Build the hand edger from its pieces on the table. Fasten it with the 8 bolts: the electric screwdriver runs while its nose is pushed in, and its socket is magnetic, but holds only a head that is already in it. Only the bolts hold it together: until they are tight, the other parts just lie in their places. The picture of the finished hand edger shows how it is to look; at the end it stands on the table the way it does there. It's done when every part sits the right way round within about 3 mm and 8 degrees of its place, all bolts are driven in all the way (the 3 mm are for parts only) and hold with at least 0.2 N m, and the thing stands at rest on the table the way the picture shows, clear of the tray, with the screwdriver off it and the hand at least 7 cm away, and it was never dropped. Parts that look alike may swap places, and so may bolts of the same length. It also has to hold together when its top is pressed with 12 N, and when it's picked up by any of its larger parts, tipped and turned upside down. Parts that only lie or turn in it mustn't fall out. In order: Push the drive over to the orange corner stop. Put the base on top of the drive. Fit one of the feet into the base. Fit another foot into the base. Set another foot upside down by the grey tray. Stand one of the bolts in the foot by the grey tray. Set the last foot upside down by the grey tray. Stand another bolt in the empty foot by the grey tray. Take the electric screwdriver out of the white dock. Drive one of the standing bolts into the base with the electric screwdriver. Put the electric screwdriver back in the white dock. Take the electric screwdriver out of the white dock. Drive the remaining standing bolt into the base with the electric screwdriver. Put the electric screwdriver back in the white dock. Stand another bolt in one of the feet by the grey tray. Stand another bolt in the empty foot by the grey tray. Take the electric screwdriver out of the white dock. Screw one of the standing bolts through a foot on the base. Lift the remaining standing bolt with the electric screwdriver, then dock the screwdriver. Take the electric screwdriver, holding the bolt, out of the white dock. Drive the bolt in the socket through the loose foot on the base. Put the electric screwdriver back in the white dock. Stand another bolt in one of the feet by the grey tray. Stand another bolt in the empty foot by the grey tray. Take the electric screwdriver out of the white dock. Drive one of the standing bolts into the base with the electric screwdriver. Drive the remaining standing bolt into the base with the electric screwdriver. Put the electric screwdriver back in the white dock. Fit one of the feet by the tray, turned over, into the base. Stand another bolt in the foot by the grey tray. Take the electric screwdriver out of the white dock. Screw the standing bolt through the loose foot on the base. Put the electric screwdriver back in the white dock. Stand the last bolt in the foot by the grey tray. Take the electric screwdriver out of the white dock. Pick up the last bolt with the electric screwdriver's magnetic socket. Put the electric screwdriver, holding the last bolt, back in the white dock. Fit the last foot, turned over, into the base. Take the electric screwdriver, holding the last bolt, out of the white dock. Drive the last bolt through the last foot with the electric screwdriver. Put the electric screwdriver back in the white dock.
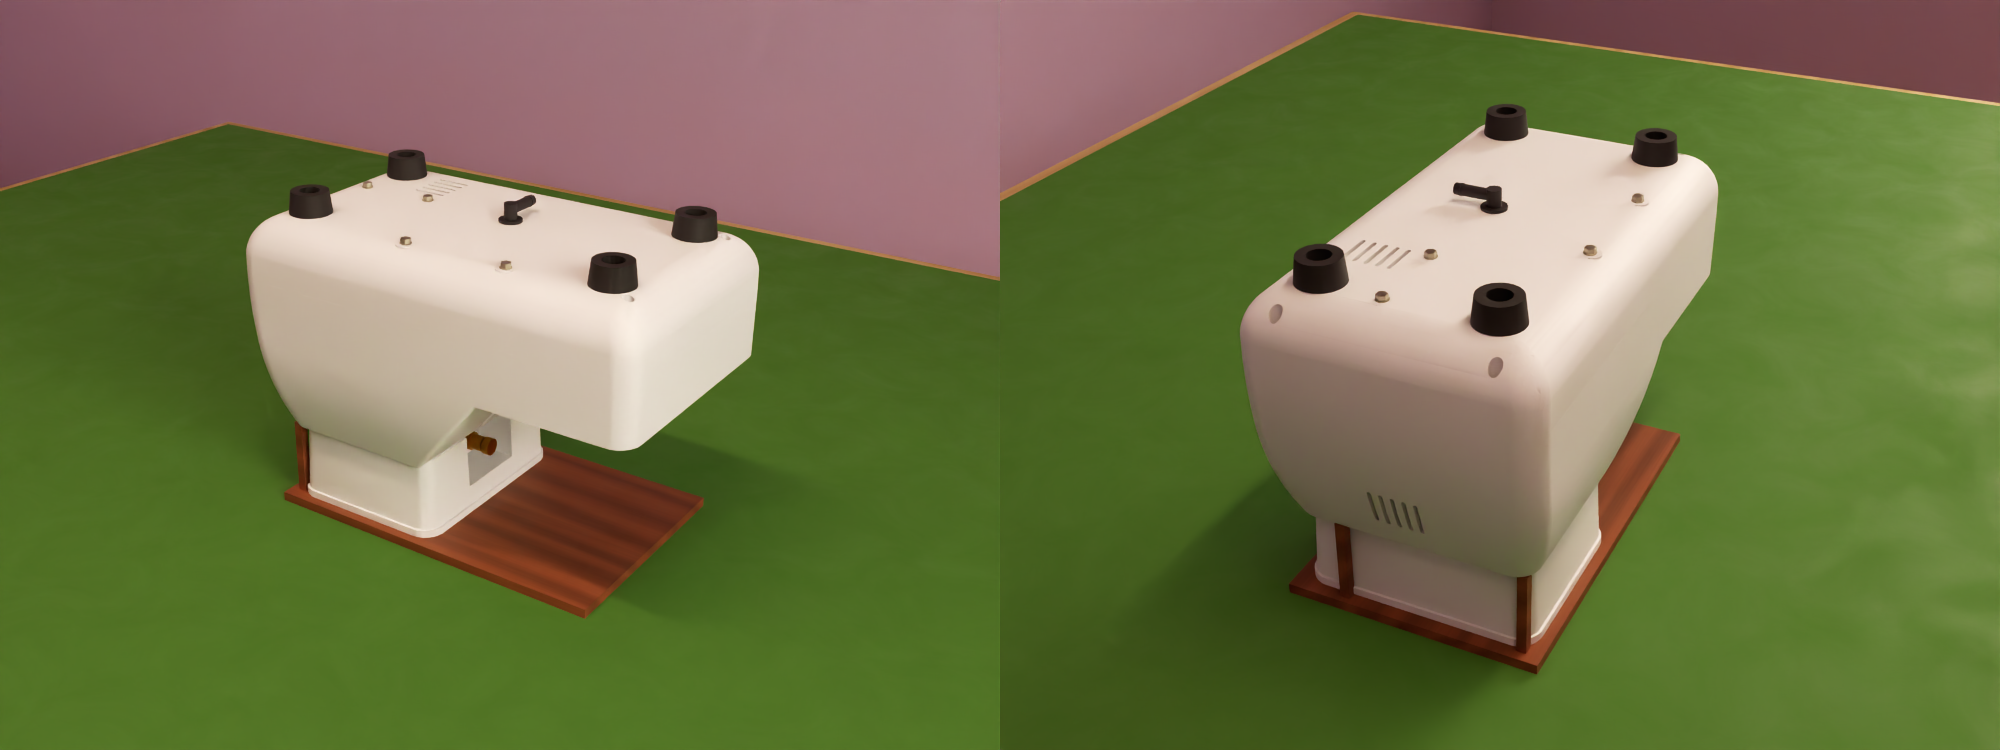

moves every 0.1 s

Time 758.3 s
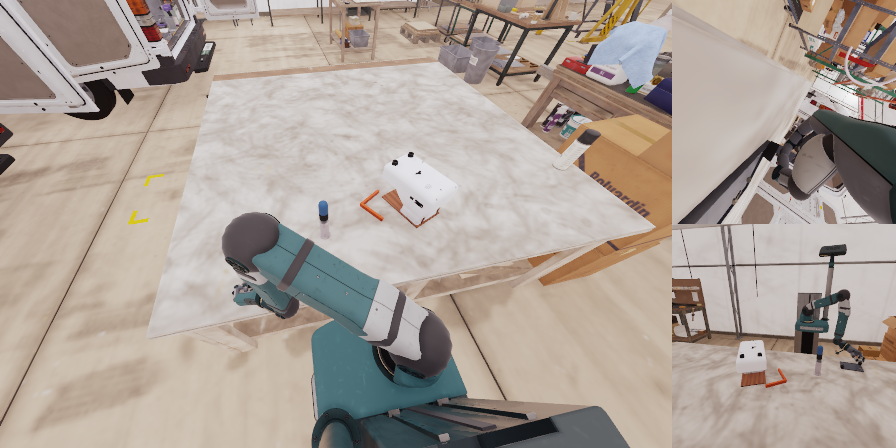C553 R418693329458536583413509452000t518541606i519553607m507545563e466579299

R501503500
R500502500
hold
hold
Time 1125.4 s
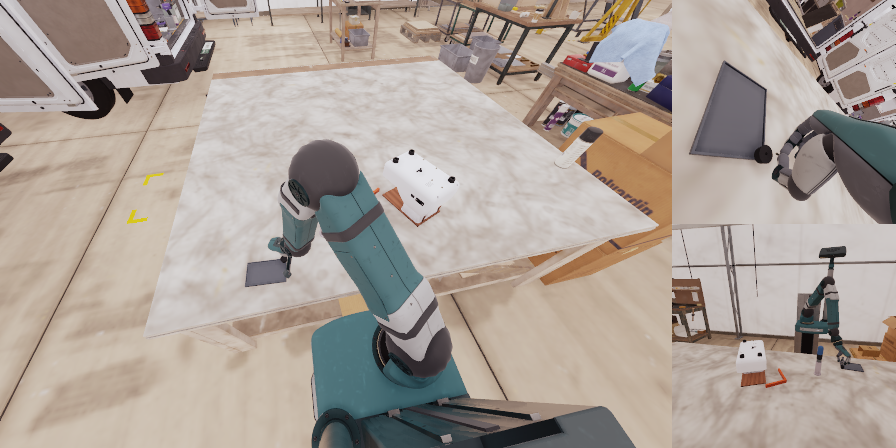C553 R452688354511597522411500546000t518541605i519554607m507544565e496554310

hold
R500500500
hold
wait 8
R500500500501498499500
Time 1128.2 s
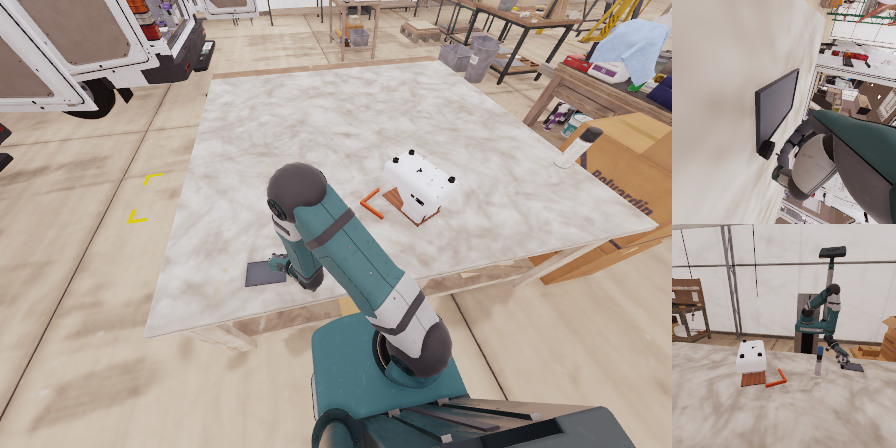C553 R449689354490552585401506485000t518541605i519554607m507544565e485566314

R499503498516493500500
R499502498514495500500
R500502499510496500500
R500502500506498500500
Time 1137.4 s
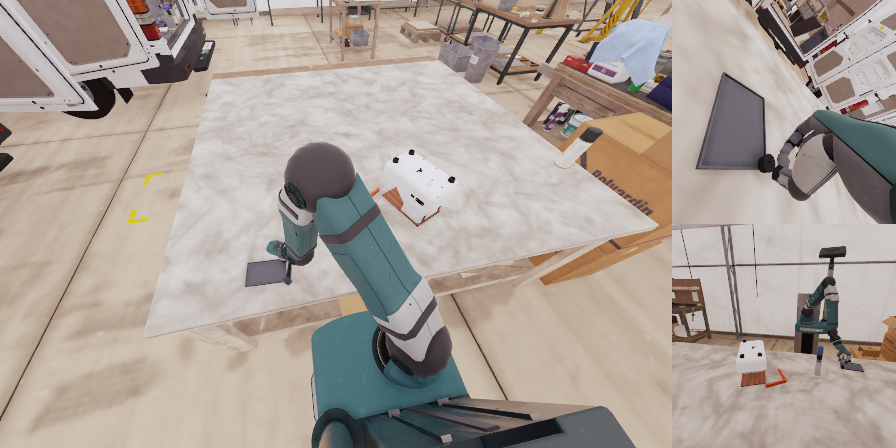C553 R450687352503597526412490547000t518541606i519553607m507545563e494555310

R500500501487513503500
R500499501488513503500
R501499501488513503500
R501499501490511502500
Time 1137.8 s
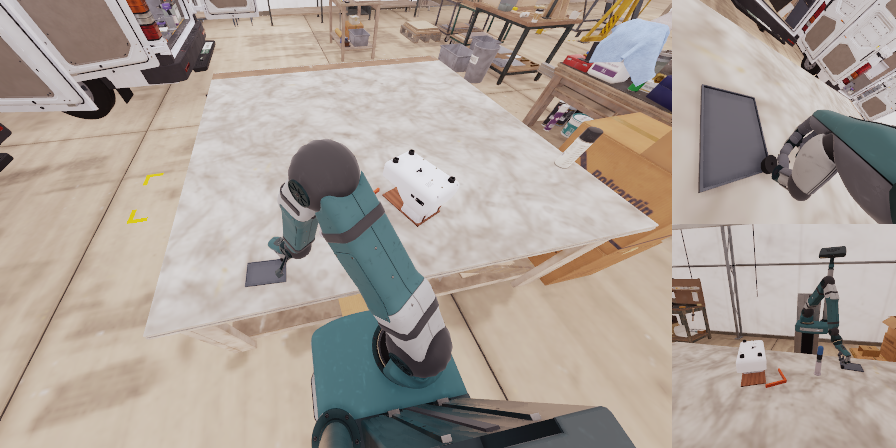C553 R450687351501600505425497566000t518541606i519553607m507545563e496553309

R501500501493508501500
R501500501496505501500
hold
R500500500
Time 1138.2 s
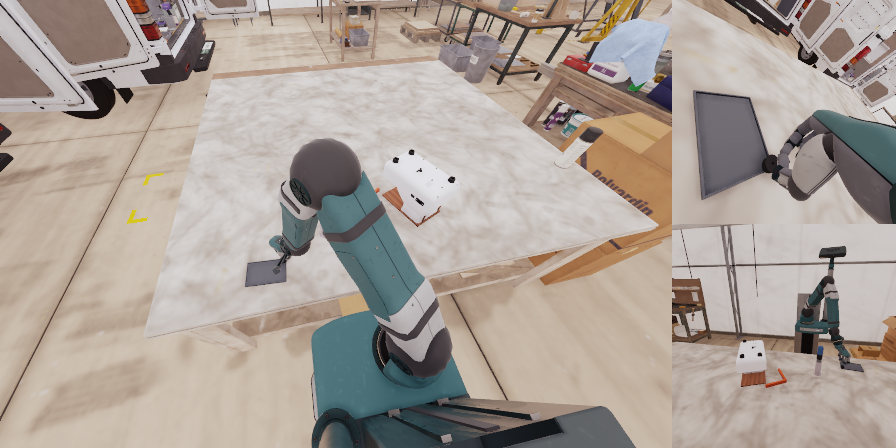C553 R450687351500600500430500571000t518541606i519553607m507545563e496553310

hold
hold
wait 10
R499501504500501500500
R497505512499503501500
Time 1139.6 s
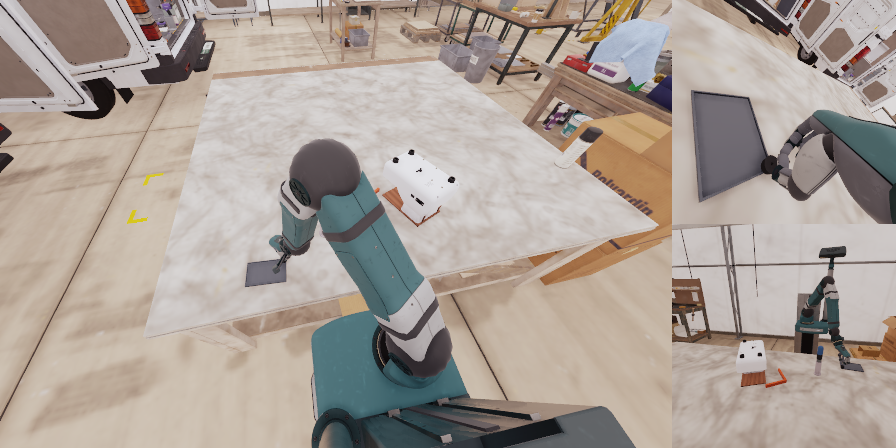C553 R450688353500600500430500572000t518541606i519553607m507545563e496554310

R494509523499505501500
R491513532498507502500
R491514534498508502500
R493512529499506502500
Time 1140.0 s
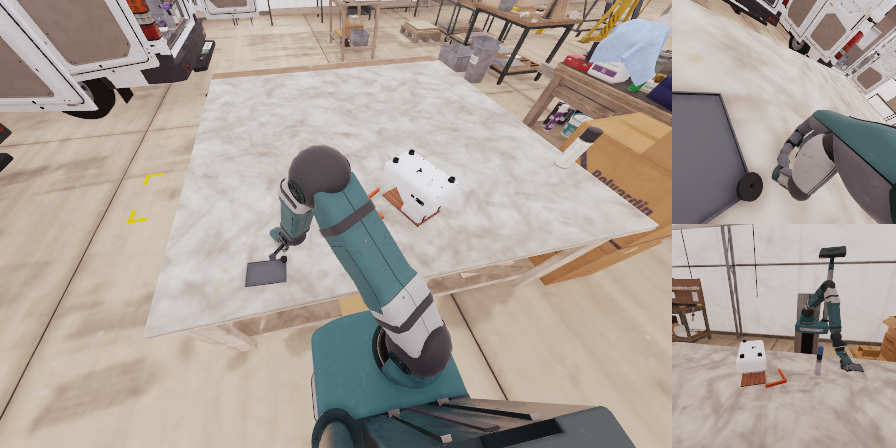C553 R446693363498600497437501578000t518541606i519553607m507545563e494561317

R495510520500504502500
R498509510500502501500
R500508504
R501506503
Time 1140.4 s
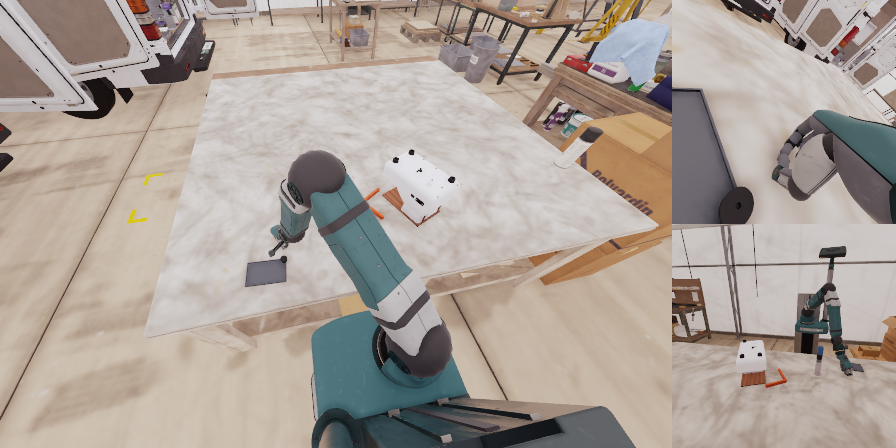C553 R445697369496600497440500580000t518541606i519553607m507545563e492565320

R501505502
hold
Rt501503498
hold
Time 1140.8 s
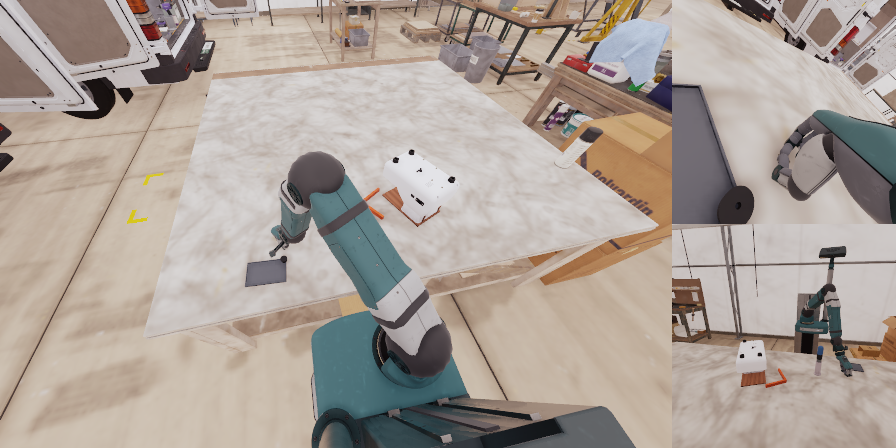C553 R445698370496600497440500580000t518541606i519553607m507545563e492566321

R500500500
Rt500503499
Rt500502499i500498499m500500501
Rt500501500i500499500
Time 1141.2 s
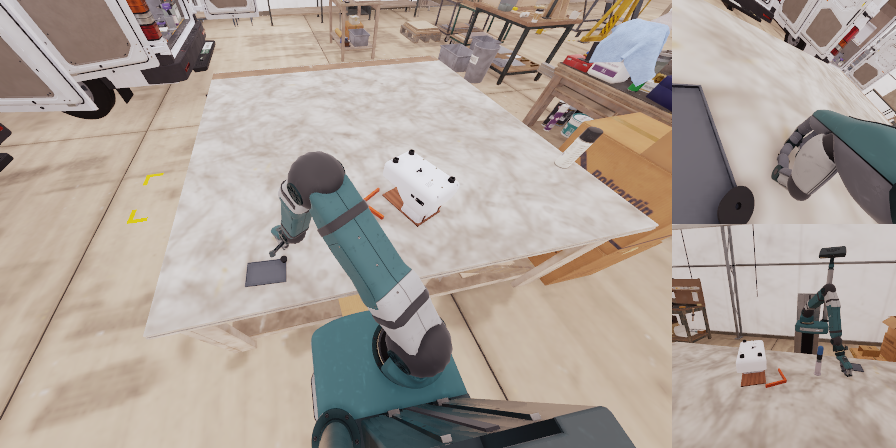C553 R445698370496600497440500580000t518540606i519553607m507545563e492567321

hold
Rt500499500i500501500m500500499
Rt500496500i500504500m500500499
hold
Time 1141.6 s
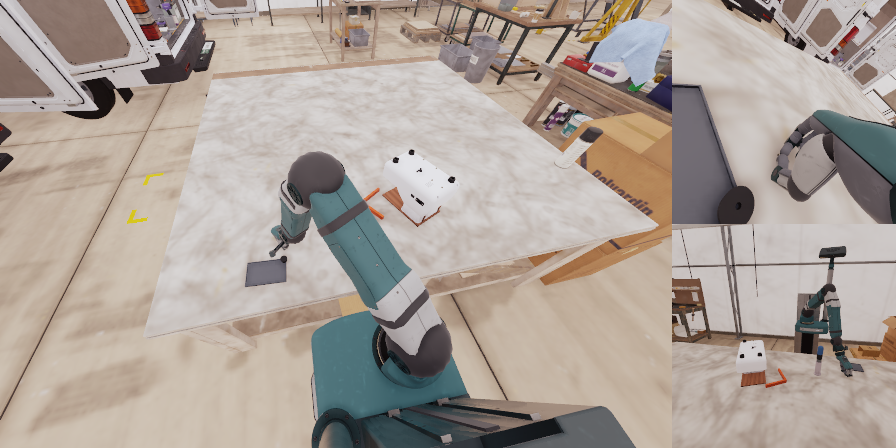C553 R445698370496600497440500580000t518539606i519555607m507545563e492567321

Rt500496500i499504500m500499504
Rm500499506
Rm500500506
Rm499500506
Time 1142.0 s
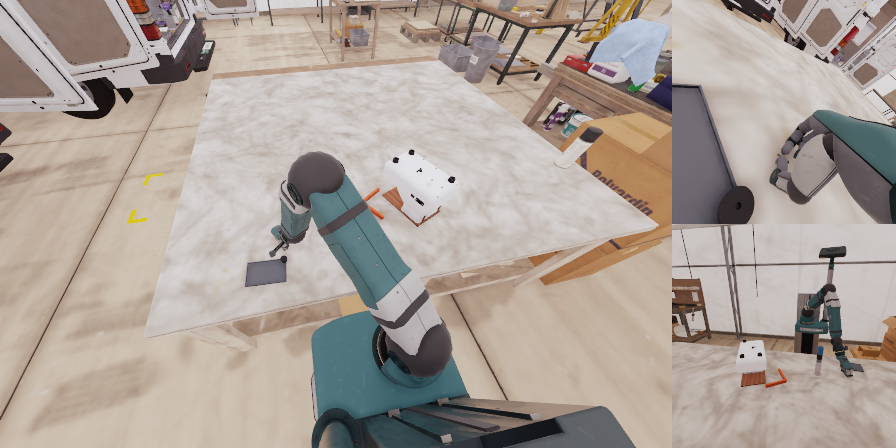C553 R445698370496600497440500580001t518536606i518559607m507544569e492567321

Ri500501501m499500502
Rm500500502
Rm500500502
hold
Rm500500502
Rm500500502
hold
R500496500
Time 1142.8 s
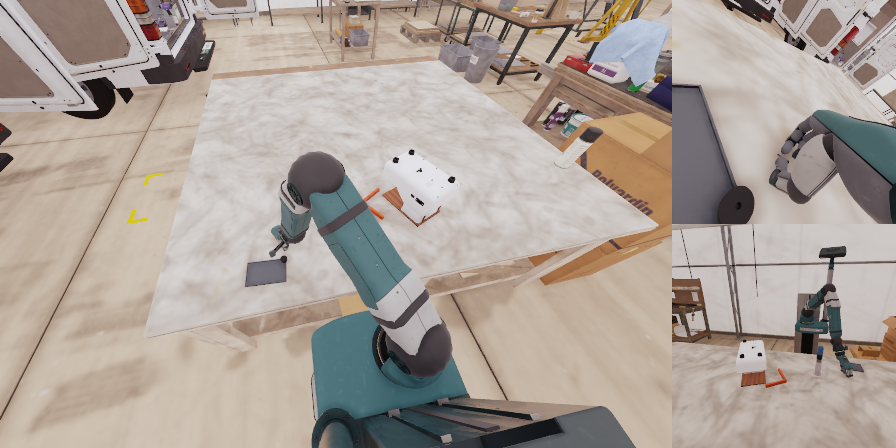C553 R445698370496600497440500580001t518535606i518560608m506544574e492567321

R501490501t500499501
R503486503501500500500
R507486506503498500500t500499500i500501499
R508489508505497499500i500501500
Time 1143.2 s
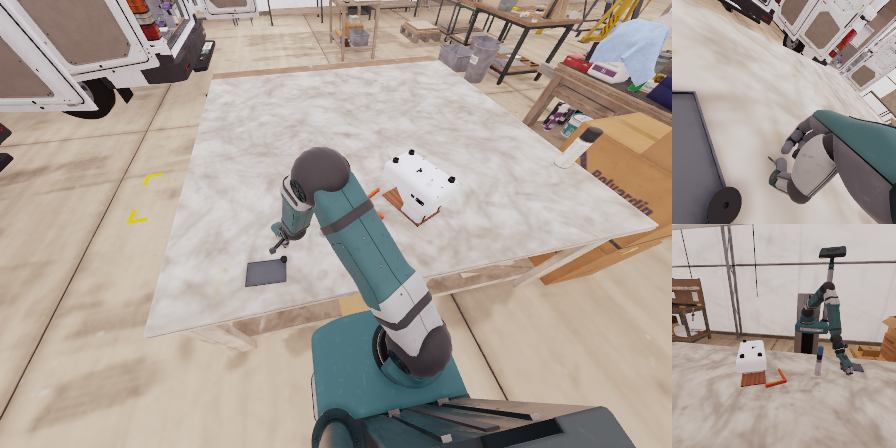C553 R446693371496600499439498579002t518534607i518560608m506544574e494563320

R507494507505498499500
R505497504503499500500
hold
hold
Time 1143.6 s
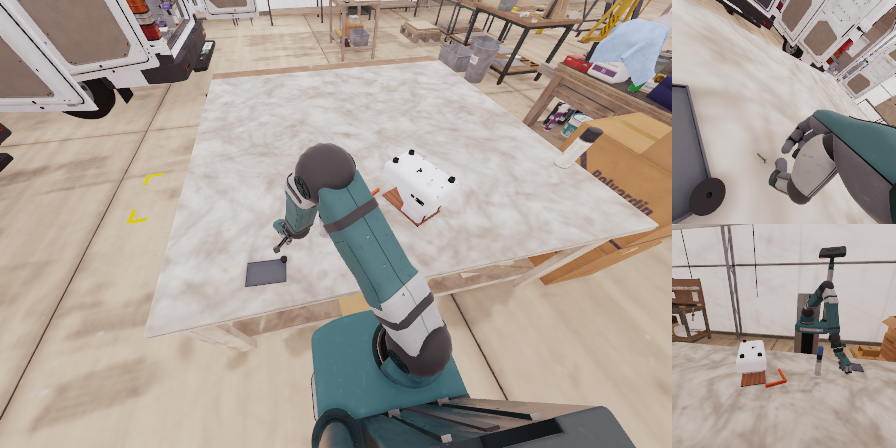C553 R448691373497600504438495578003t518534606i518561608m506544574e496562320

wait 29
Rt500499500
R497504497500499500500
R494508494500498500500
R493510494500498500500
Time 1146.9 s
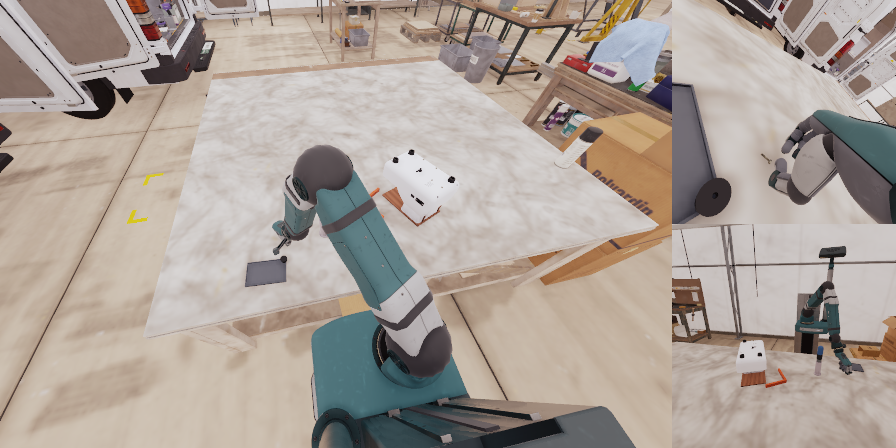C553 R447693372497600504437495577004t518533606i518561608m506544574e494563320

R495510496500498500500
R498510498
R500509499
R500505500
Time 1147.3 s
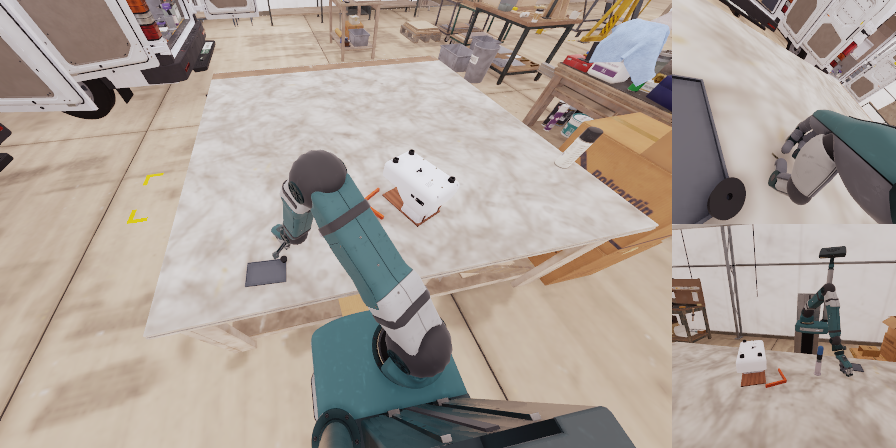C553 R446697371497600504435495576004t518533606i518561608m506544574e492566321

R500502500500500500500
R500500500
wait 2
R500500499
R500500498
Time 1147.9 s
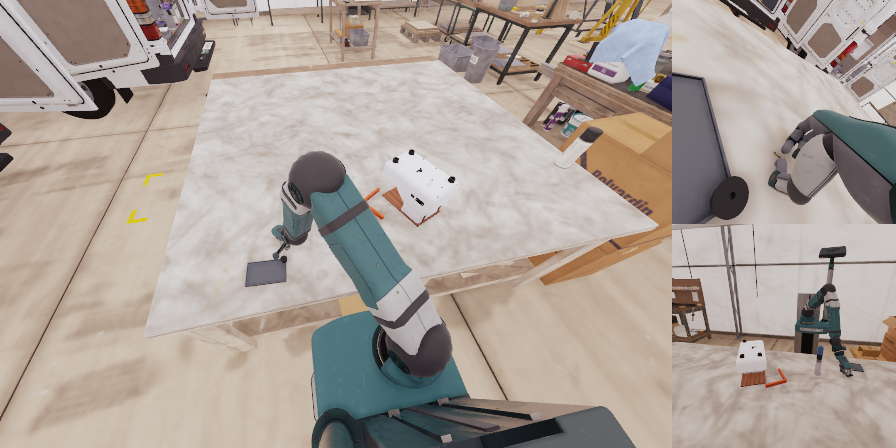C553 R446698371497600504435495576004t518533606i518561608m506544574e492567322

hold
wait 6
R500501500
hold
hold
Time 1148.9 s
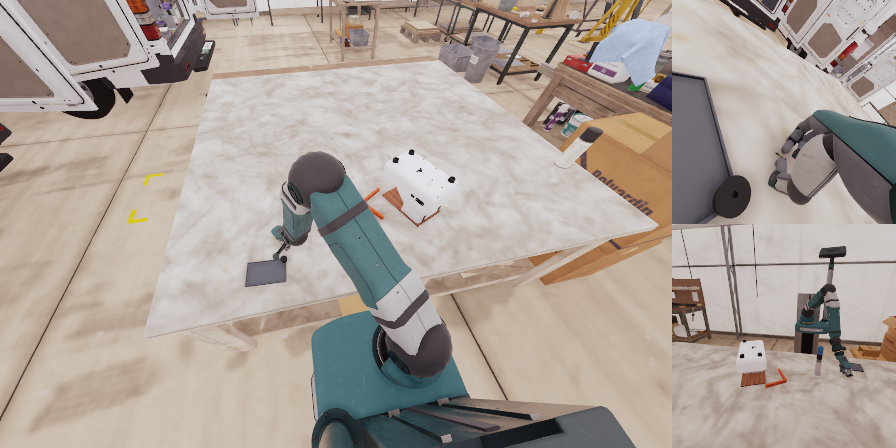C553 R446698370497600504435495576004t518533606i518561608m506544574e492567321

R500501500
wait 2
R500501500t500501500i500499499
Rt500503499i500497498m500500498
Rt500504498i500495498m500500497
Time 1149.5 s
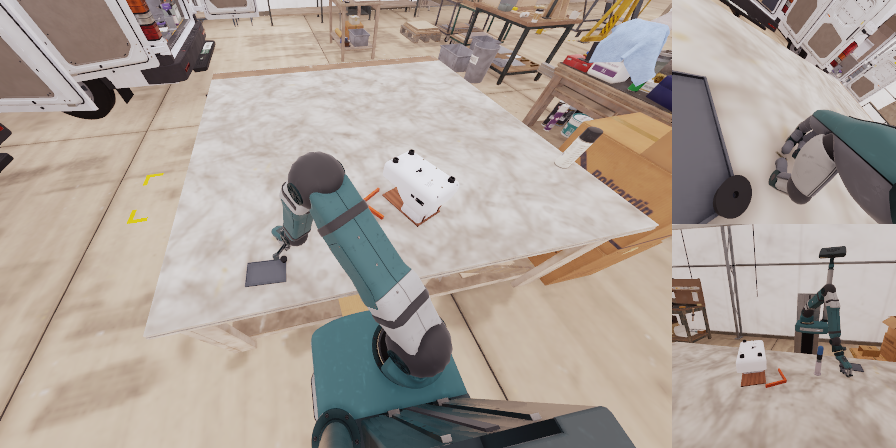C553 R446699370497600504435495576001t518535606i518559607m506544573e492567322

R500501500m500500497
Rt500502499m500500497
Rt500502500i500499500m500500497
R500501500m500500497
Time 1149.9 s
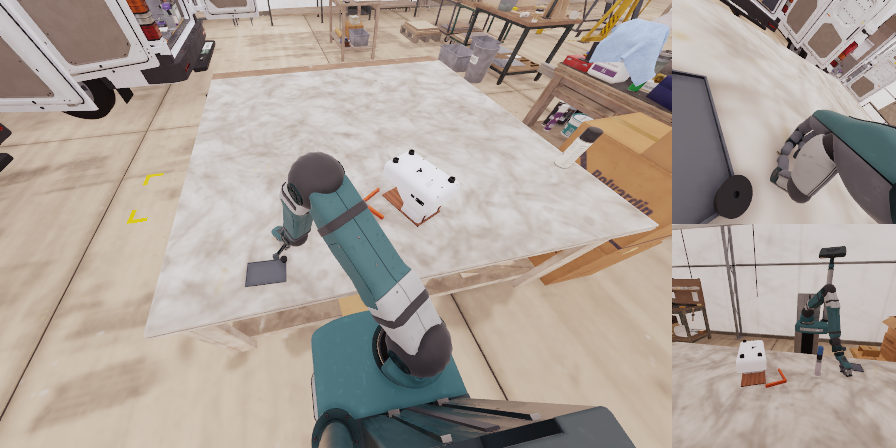C553 R446699370497600504435495576000t518538604i519556606m506544569e492567322

Rt500502500i500499500m500500497
Ri500498500m500500497
Rm500500497
Rt500502500i500498500m500500497
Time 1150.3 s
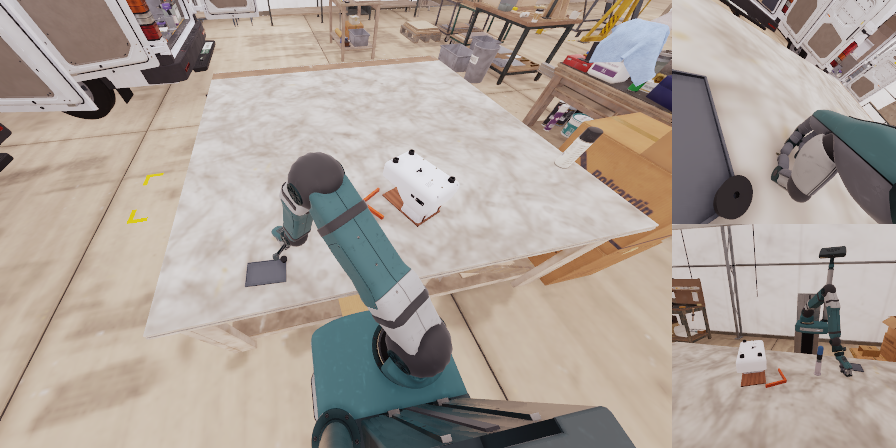C553 R445699370497600504435495576000t518539604i519554606m507544565e492567322

hold
Rm500501499
R500502500i500498500m500501500
hold
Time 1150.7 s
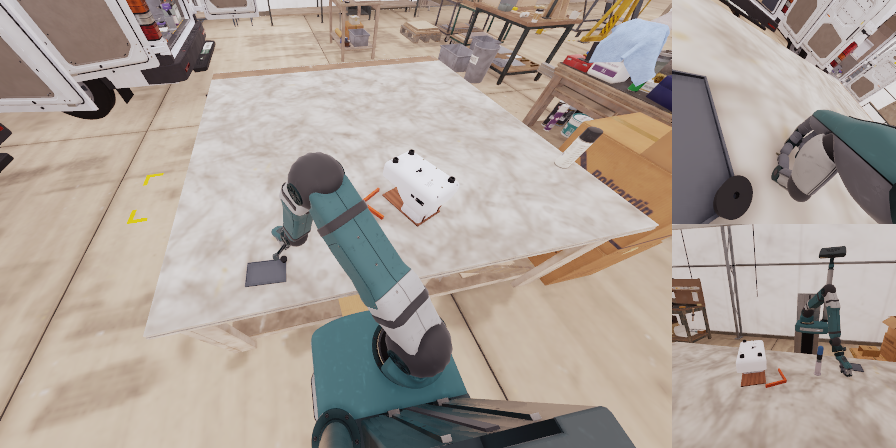C553 R445699371497600504435495576000t518540605i519554606m507545564e492567322

hold
Rm500500501
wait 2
Rm500500501
hold
R501501499
R501498499
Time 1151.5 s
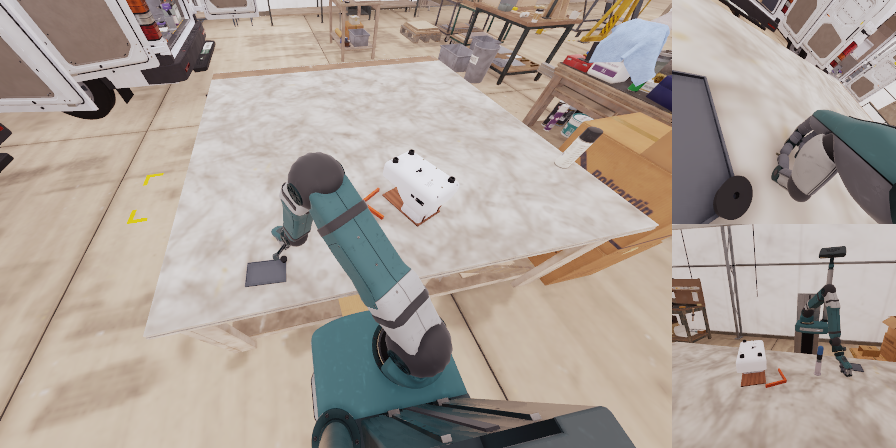C553 R445699371497600504435495576000t518540605i519554606m507544565e492567322

R500495500t500502500
R500493500
R501493500t500503499i500497499m500500499
hold
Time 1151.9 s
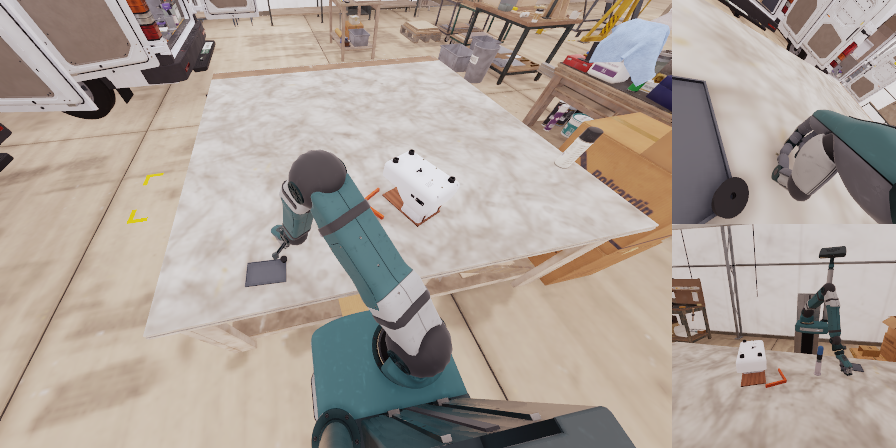C553 R446696370497600504435495576000t518540605i519554607m507544565e493565321

R500499500m500500498
Ri501497498
hold
hold
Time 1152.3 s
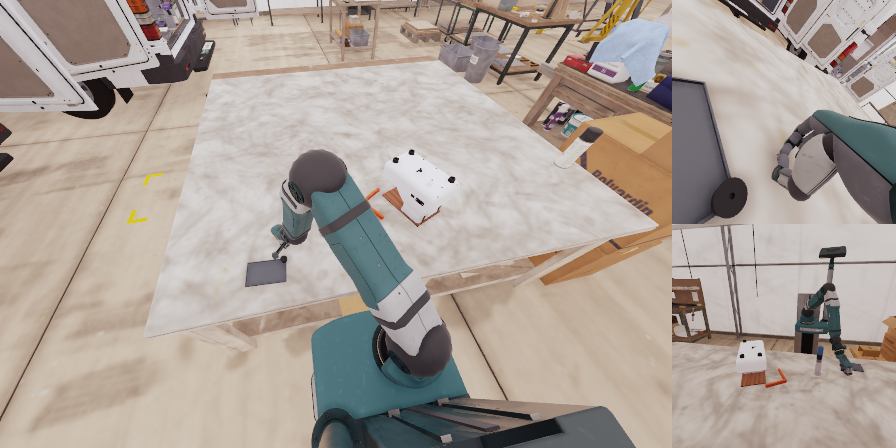C553 R446696370497600504435495576000t518540605i519553607m507544563e493565321

R500498500m500501499
R501492498501499499500
R502486495502496498500
R504487489503492496500
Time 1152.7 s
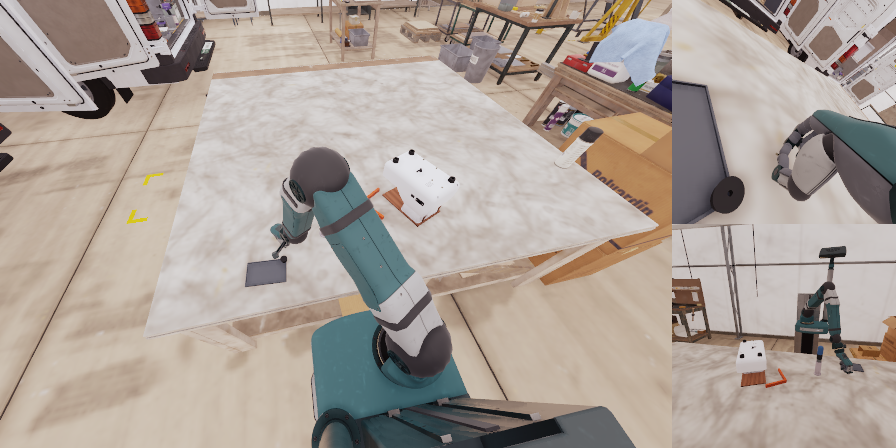C553 R446694370498600505434495575000t518540605i520553607m507545563e494562319

R506492483504489494500
R506494479505486493500
R506493478506485493500
R507493478506486493500
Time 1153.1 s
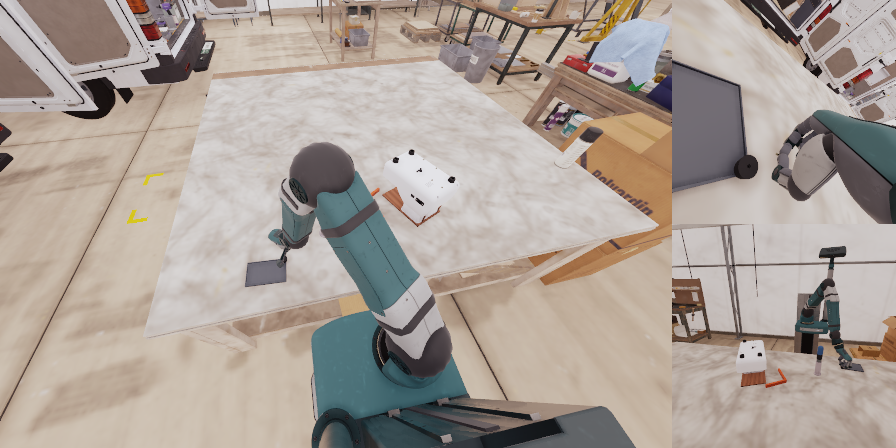C553 R449690361506599514420497560000t518540605i520553607m507545562e495557314

R506495479505487493500
R504497483504490495500
R503498488502493497500
R502499495501497498500
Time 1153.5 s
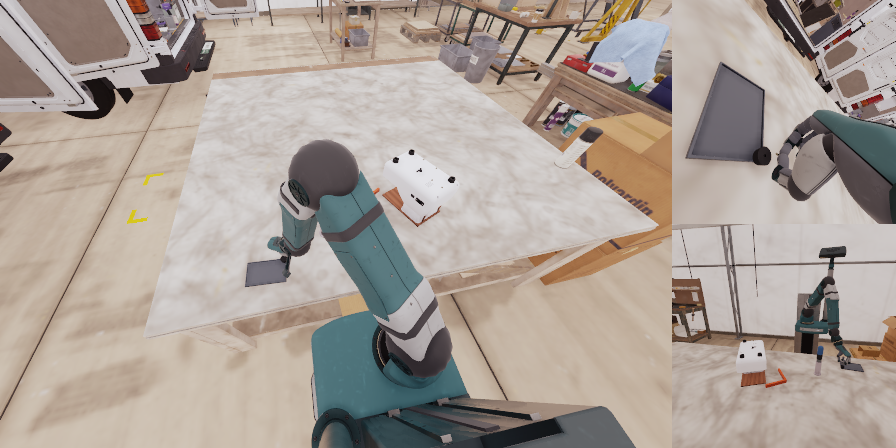C553 R451688354511597521411500546000t518540605i520553607m507545562e496554310

hold
R500500500
hold
Rt501503499
hold
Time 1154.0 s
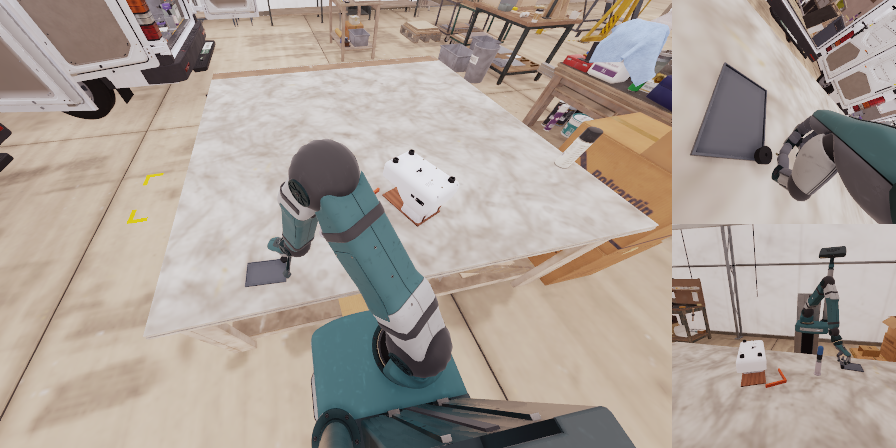C553 R452688354511597521411500546000t518540605i520553607m507545562e496554310

hold
hold
hold
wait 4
R499500499502497500500
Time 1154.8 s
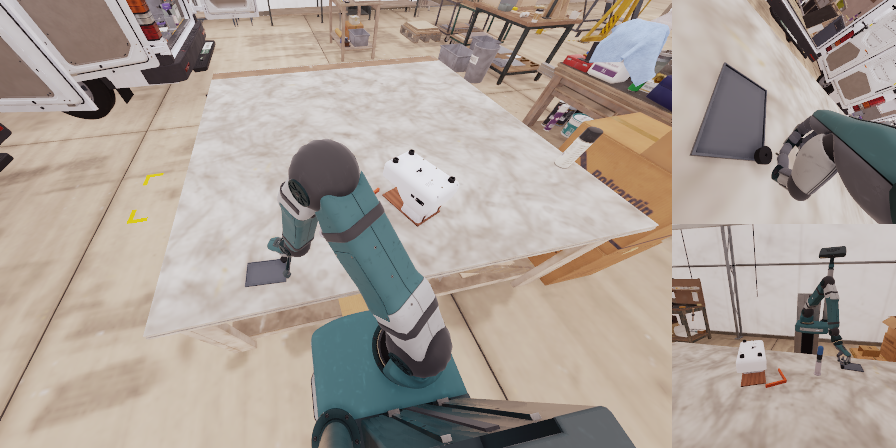C553 R452688354511597522411500545000t518540606i520553607m507545562e496554310

R499500499505494499500
R499501499508490498500
R499501499511488497500
R499501498512487497500
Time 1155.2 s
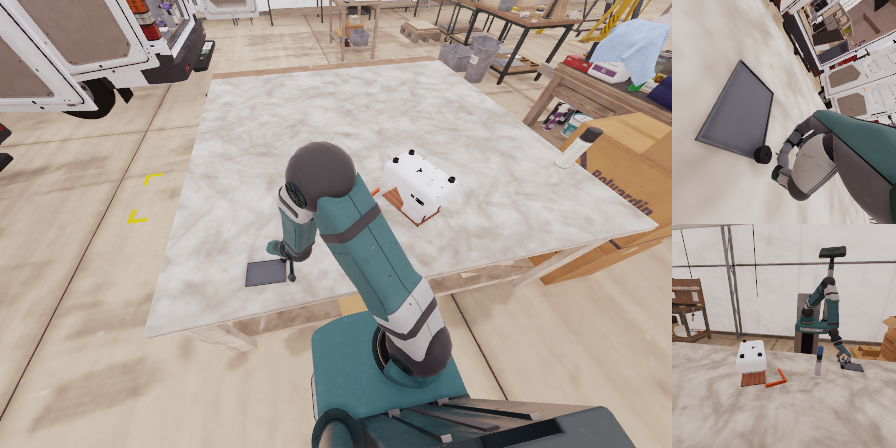C553 R451688354510593536405498531000t518540606i520553607m507545562e495555310

R499501498512487497500
R499501498513488497500
R499502497513488497500
R498502498513488497500
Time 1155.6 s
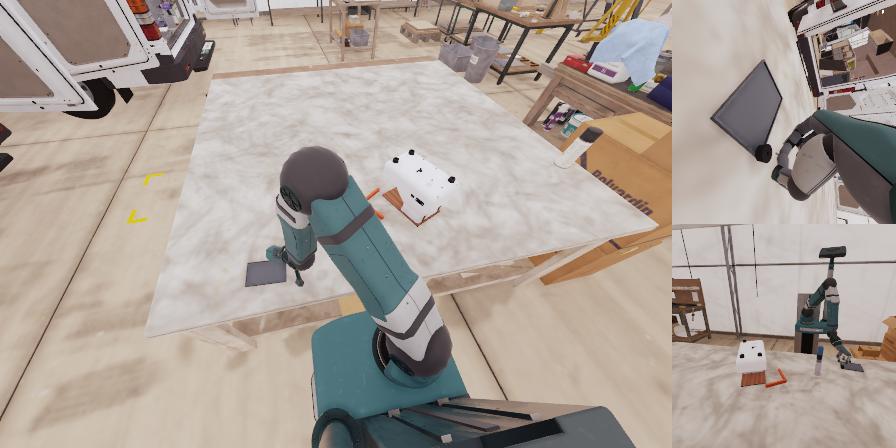C553 R450688354506583555401499512000t518540606i520553607m507545562e492557310

R498501498514488497500
R500502498514488496500
R500502498515489497500
R500503498515490498500
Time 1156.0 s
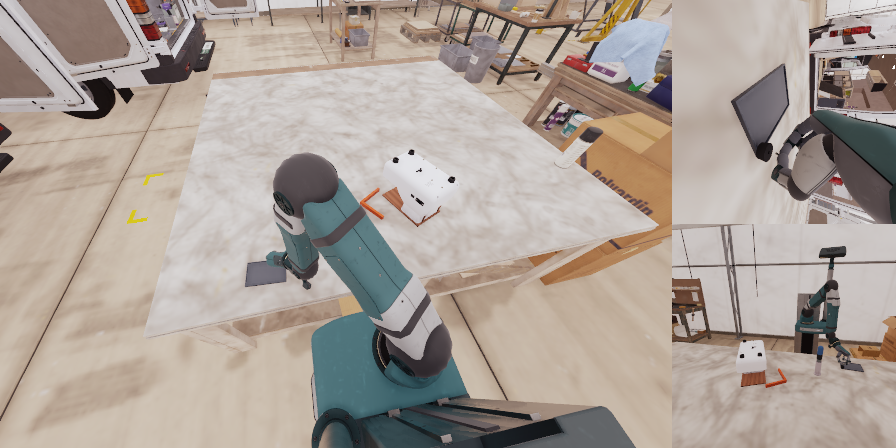C553 R449688354499569572400503495000t518541606i520553607m507545562e489560311

R500503498516491499500
R500503498516491500500
R500503498517492500500
R500503498516493500500
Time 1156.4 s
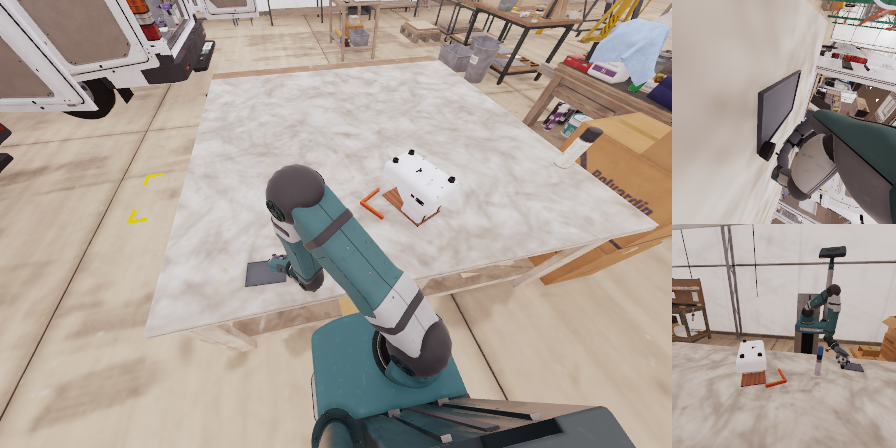C553 R449689353489550586402506484000t518541606i520553607m507545562e484568314

R500503499515494500500
R500502499512495500500
R501501499509497500500
hold
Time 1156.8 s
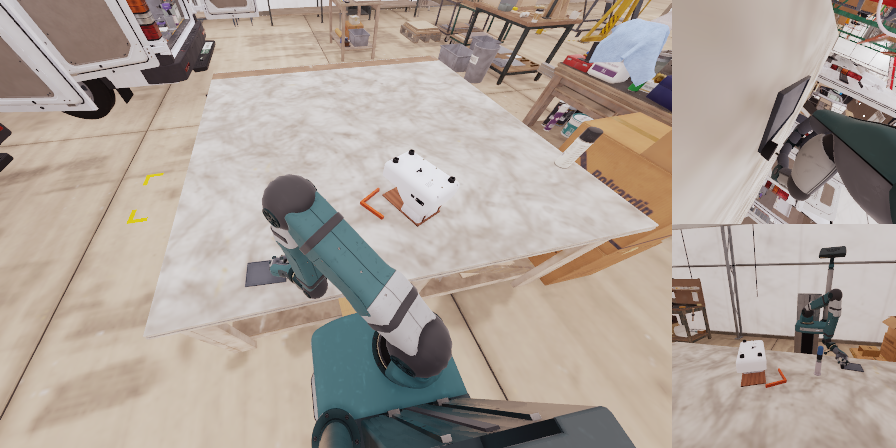C553 R449689353484536592403510479000t518541606i520553607m507545562e480575317

Ri500496498
hold
hold
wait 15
R499500501
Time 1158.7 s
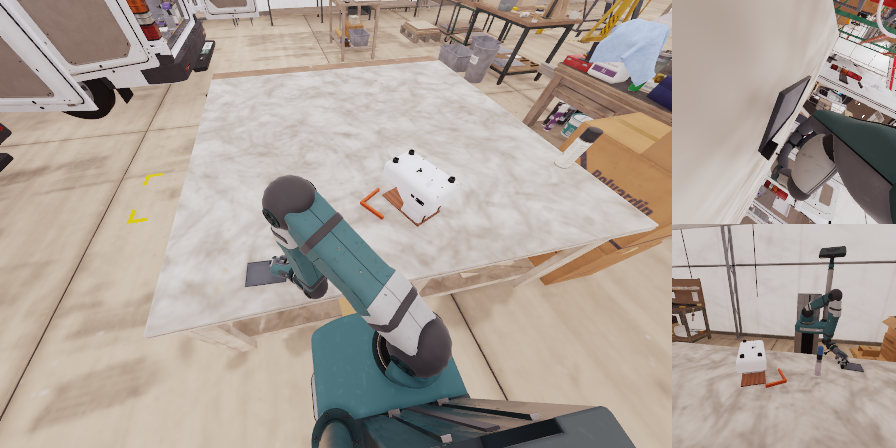C553 R449689353484536592403510479000t518540606i519553607m507545562e480575317

hold
R499500501
hold
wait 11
Rt500503499
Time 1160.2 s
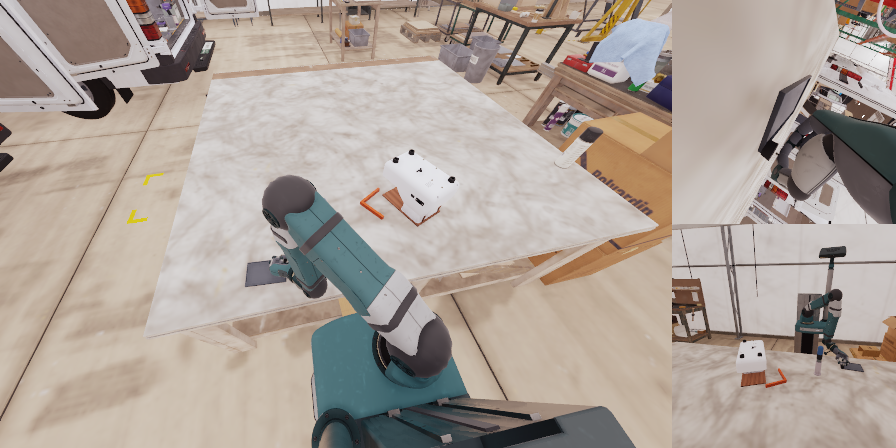C553 R449689354484536592403510479000t518540606i519553607m507545562e480575317

hold
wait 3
R501500500
R502500499
hold
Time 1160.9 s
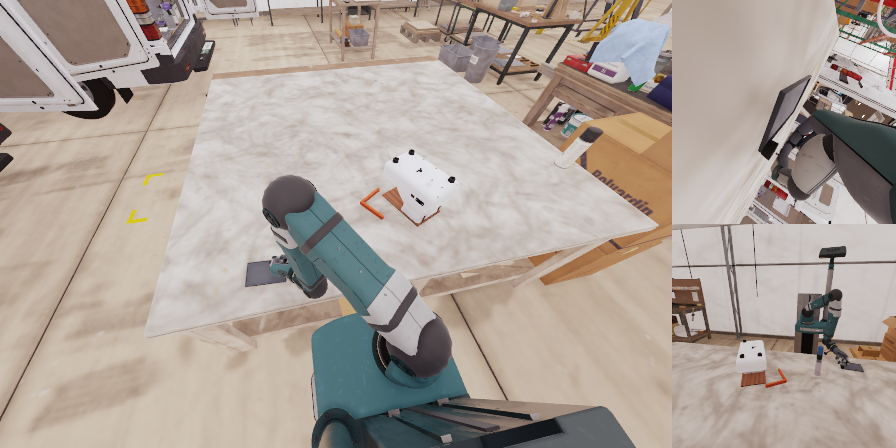C553 R449689354484536592403510479000t518541606i519553607m507545562e480575317

hold
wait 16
R500501500
R500503500
R500504500
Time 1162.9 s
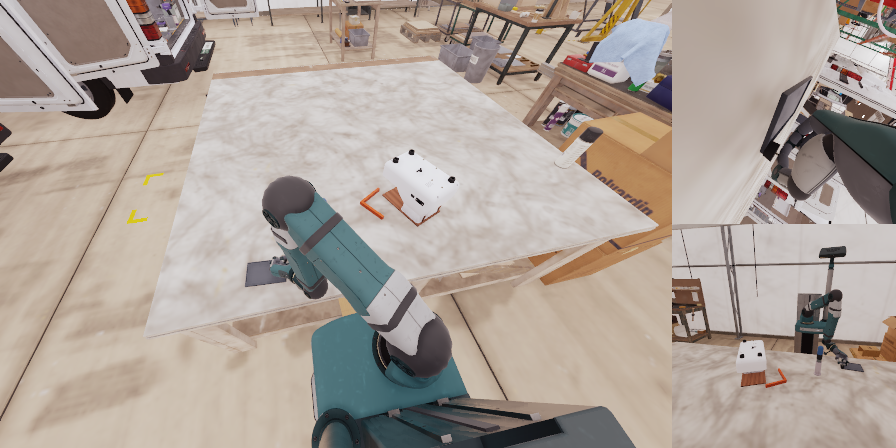C553 R449690353484536592403510479000t518541606i519553607m507545562e480576317

hold
hold
Rt500503498
hold
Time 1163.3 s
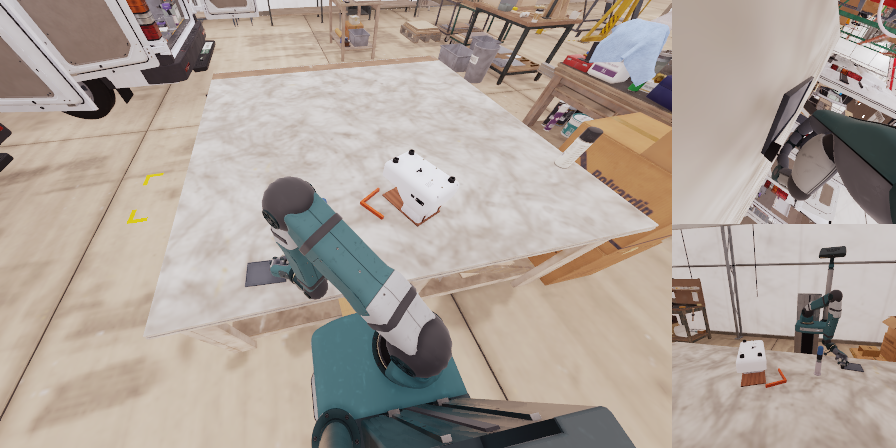C553 R449690353484536592403510479000t518540606i519553607m507545562e479577317

hold
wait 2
R501501500
hold
hold
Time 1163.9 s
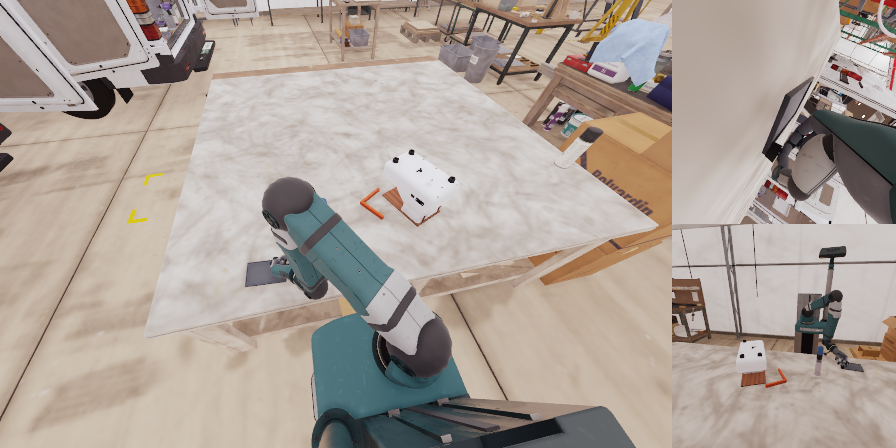C553 R449690353484536592403510479000t518540606i519553607m507545562e479577318

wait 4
Rt500502499i501497498
Rt500501500i500499500
Rt500499500i500501500
Rt500496500i499504500
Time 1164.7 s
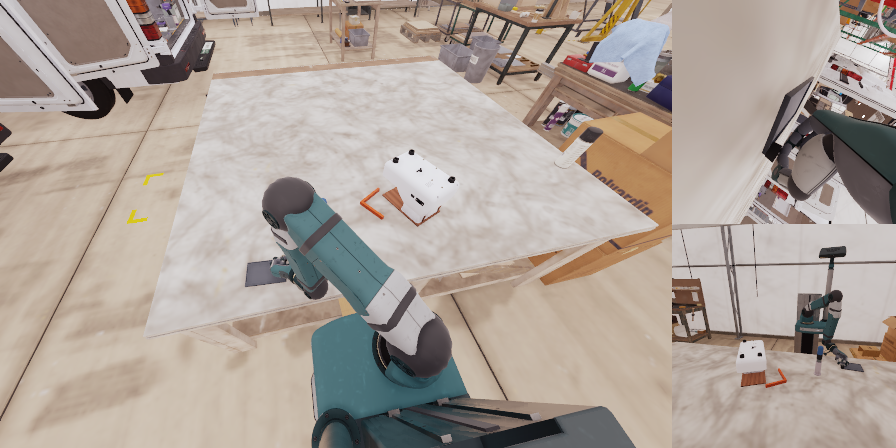C553 R449690353484536592403510479000t518540606i519553608m507545562e479577318

Rt500494500i499507499m500500501
Rt500492500i499508500m500499505
Rm500499506
Rm500500506
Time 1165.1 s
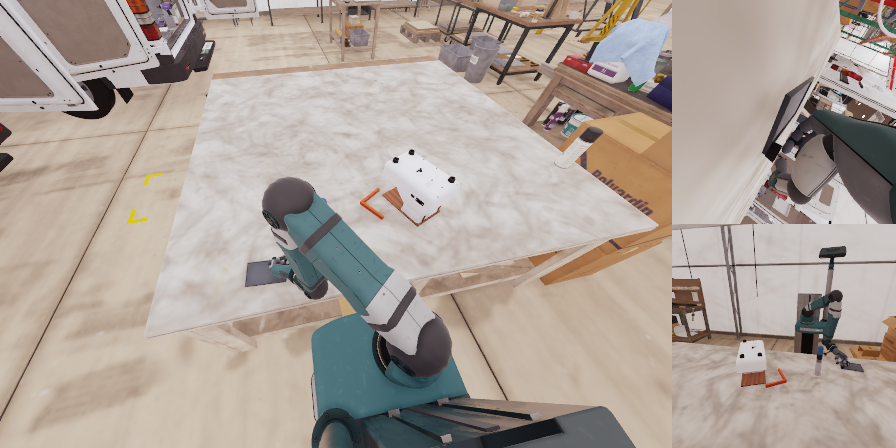C553 R449690353484536592403510479005t518533606i518561607m507544567e479577318

R500498500m500500506
R501493499m500499505
R502489499498501500500m500499504
R501491500495502501500
